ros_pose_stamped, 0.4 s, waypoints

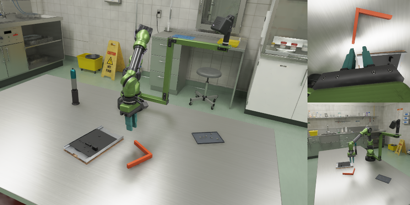R 368 191 114, 1 10 -100, 99 -14 0, 24. Camera 1200 601 703, -84 -31 -44, -38 92 7
pose: {position: {x: 0.3676, y: 0.1915, z: 0.1144}, orientation: {x: -0.753, y: -0.656, z: -0.035, w: 0.033}}
gripper: {position: 0.0241}

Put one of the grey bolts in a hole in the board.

pose: {position: {x: 0.2761, y: 0.3217, z: 0.1218}, orientation: {x: -0.730, y: -0.680, z: -0.047, w: 0.049}}
